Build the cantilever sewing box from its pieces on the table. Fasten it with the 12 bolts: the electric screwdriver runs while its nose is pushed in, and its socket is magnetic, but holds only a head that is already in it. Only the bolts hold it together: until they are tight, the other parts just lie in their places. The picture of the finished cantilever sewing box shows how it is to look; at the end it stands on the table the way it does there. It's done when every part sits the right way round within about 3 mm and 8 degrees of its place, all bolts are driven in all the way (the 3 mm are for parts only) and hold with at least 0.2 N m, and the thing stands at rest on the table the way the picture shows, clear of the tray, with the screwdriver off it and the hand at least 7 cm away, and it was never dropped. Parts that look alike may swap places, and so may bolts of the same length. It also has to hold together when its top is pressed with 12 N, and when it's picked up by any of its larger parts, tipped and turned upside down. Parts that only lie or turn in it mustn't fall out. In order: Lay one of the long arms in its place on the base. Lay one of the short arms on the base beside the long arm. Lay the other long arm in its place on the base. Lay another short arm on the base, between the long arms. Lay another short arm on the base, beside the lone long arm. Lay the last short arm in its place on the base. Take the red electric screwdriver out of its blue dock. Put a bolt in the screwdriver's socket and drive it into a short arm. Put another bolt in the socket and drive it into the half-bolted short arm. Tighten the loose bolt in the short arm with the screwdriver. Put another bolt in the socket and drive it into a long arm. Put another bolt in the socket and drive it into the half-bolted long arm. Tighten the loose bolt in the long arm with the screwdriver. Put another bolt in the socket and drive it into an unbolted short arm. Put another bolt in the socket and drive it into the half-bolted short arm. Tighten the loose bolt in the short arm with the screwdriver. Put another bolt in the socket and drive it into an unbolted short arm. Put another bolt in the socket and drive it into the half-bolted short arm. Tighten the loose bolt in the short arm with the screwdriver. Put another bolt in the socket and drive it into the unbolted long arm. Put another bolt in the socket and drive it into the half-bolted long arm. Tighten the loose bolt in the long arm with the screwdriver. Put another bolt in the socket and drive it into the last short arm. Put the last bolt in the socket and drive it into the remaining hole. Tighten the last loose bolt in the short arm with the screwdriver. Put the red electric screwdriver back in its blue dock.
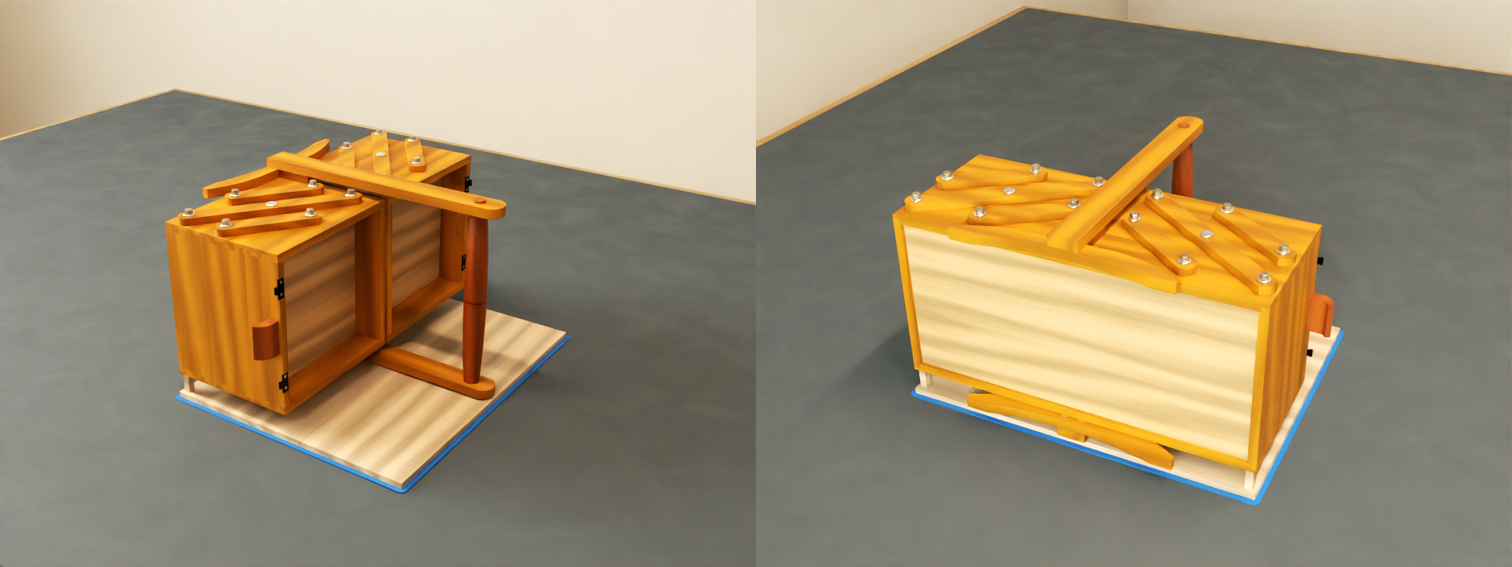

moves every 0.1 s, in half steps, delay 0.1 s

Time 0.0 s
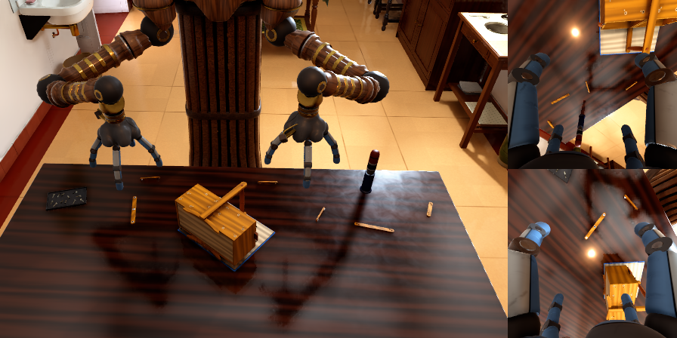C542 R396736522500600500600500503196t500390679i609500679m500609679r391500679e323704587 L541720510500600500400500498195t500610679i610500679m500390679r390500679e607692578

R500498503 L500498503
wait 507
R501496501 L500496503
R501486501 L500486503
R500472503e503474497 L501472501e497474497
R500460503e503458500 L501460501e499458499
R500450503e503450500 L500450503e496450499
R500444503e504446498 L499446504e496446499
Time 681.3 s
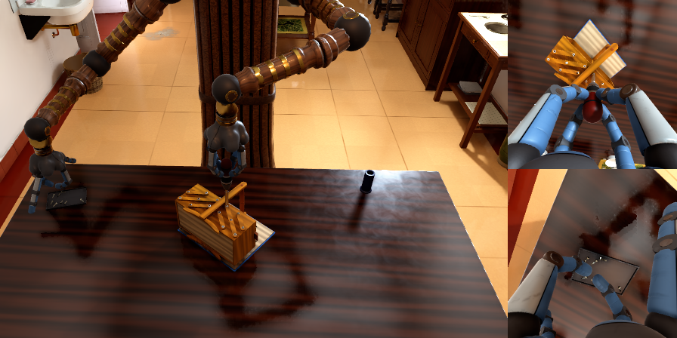C542 R309794552492600501597508478010t500485663i644500659m500515663r354500658e343712652 L480723501497600499563503577028t500523677i522500677m500476678r476500678e573631550

Lt503473483
Lt503473482
Lt503473482
Lt503473482
Lt503473483
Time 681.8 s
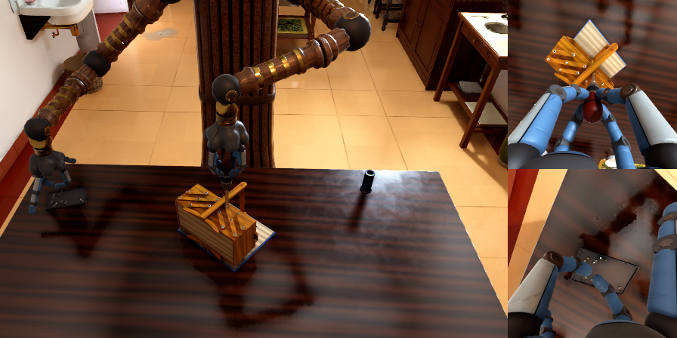C542 R309794552492600501597508478010t500485663i644500659m500515663r354500658e343712652 L480723501497600499563503577028t500523677i522500677m500476678r476500678e573631550

Lt503473483
Lt503473482
Lt503473482
Lt503473482
Lt503473483
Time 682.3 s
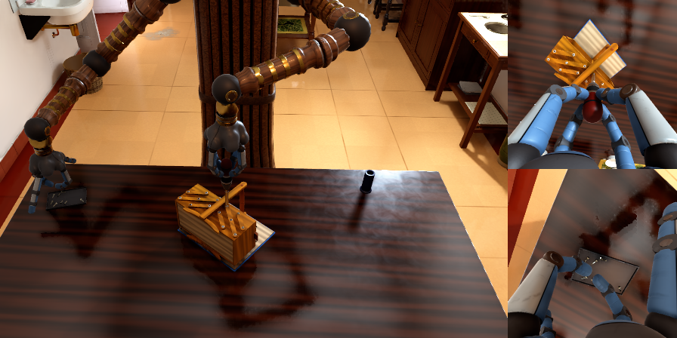C542 R309794552492600501597508478010t500485663i644500659m500515663r354500658e343712652 L480723501497600499563503577028t500523677i522500677m500476678r476500678e573631550

Lt503473483
Lt503473482
Lt503473482
Lt503473482
Lt503473482
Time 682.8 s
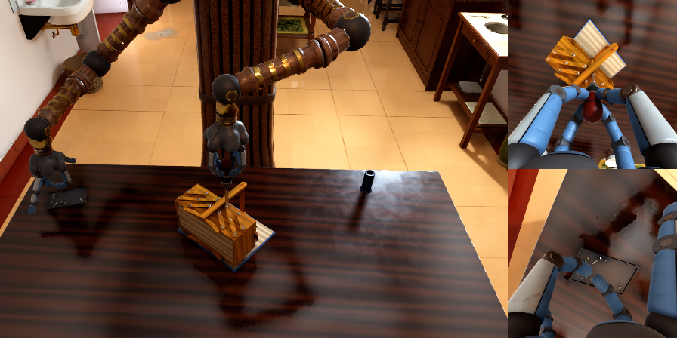C542 R309794552492600501597508478010t500485663i644500659m500515663r354500658e343712652 L480723501497600499563503577028t500523677i522500677m500476678r476500678e573631550

Lt503473482
Lt503473482m500542469
Lt503473482
Lt503473482
Lt503473483
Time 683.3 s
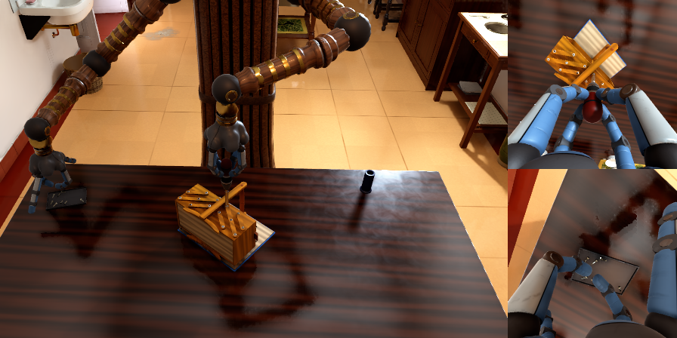C542 R309793552492600501597508478010t500485663i644500659m500515663r354500658e343712652 L480723501497600499563503577028t500523677i522500677m501476678r476500678e573631550

Lt503473483
Lt503473482
L503496503t503473482
L503492503t503473482
Lt503473482m499542469
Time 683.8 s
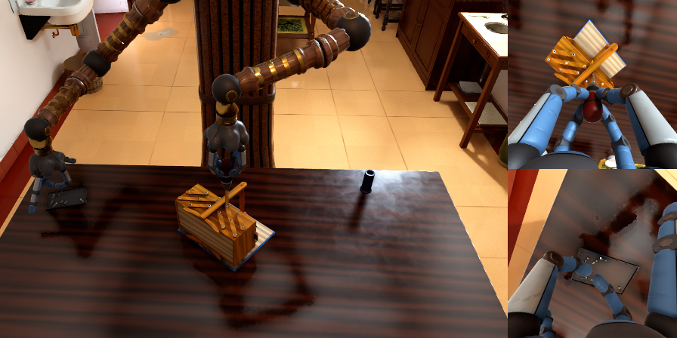C542 R309794552492600501597508478010t500485663i644500659m500515663r354500658e343712652 L481723501497600499563503577028t500523677i522500677m501476678r476500678e573631550

L500492503t503473482
Lt503473482
Lt503473482
L503496503t503473482
Lt503473482
Lt503473482
Lt503473482
Lt503473482
Lt503473482
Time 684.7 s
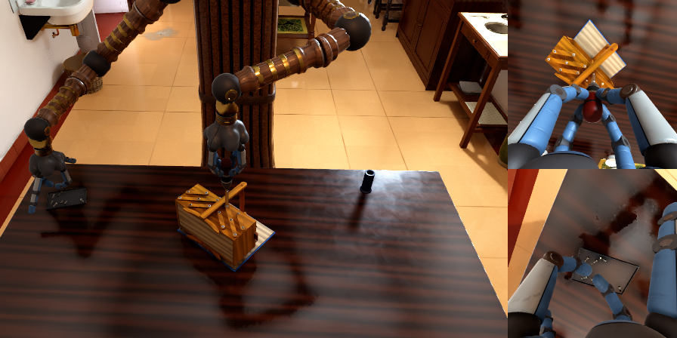C542 R309794552492600501597508478010t500485663i644500659m500515663r354500658e343712652 L480722501497600499563503577028t500523677i522500677m501476678r476500678e573630550

Lt503473482
Lt503473482
Lt503473482
Lt503473482
Lt503473482
Lt503473482
Lt503473482
Lt503473482
Lt503473482
Lt503473482
Lt503473482
Lt503473482
Lt503473482
Lt503473482
Lt503473482
Lt503473482
Lt503473482
Lt503473482
Lt503473482
L503500503t503473482
L501502501t503473482
L501502501t503473482
Lt503473482
Lt503473483
Lt503473483
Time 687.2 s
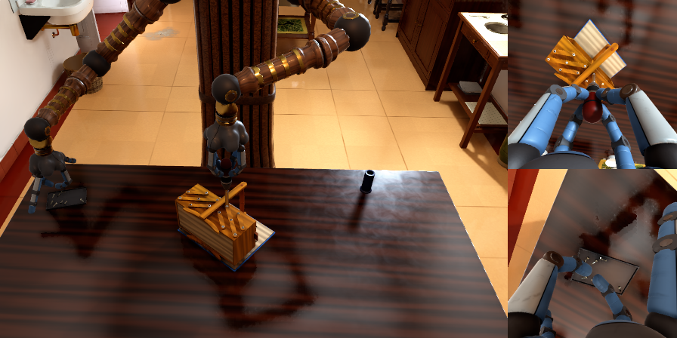C542 R309793552492600501597508478010t500485663i644500659m500515663r354500658e343712652 L480723501497600499563503577028t500523677i522500677m501476678r476500678e573631550

Lt503473483
Lt503473483
Lt503473483
Lt503473483
Lt503473483
Lt503473483
Lt503473483
Lt503473483
Lt503473483
Lt503473483
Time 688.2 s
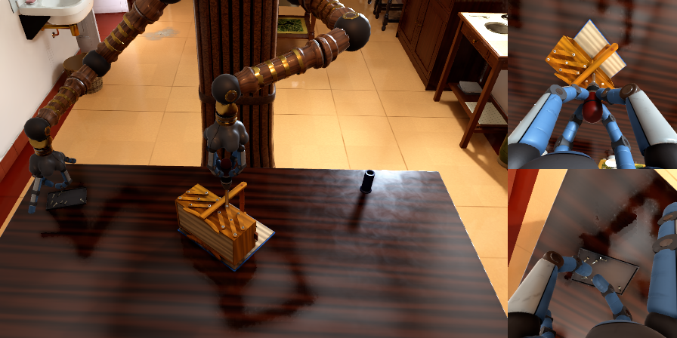C542 R309794552492600501597508478010t500485663i644500659m500515663r354500658e343712652 L480723501497600499563503577028t500523677i522500677m501476678r476500678e573631550

Lt503473483
Lt503473482r538501472
Lt503473482
Lt503473482
L503498503t503473483
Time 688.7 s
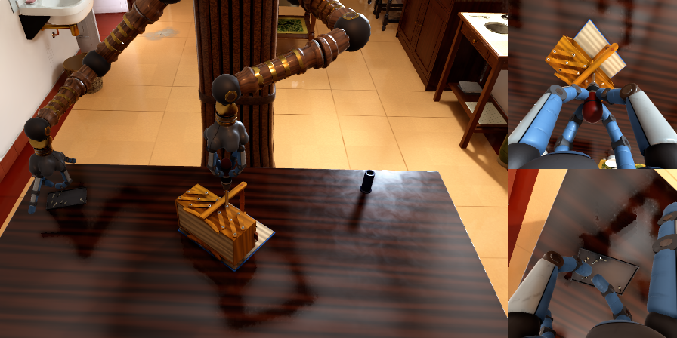C542 R309794552492600501597508478010t500485663i644500659m500515663r354500658e343712652 L480723501497600499563503577028t500523677i522500677m501476678r476500678e573631550

Lt503473483r538500473
Lt503473482
Lt503473482
Lt503473482
Lt503473482
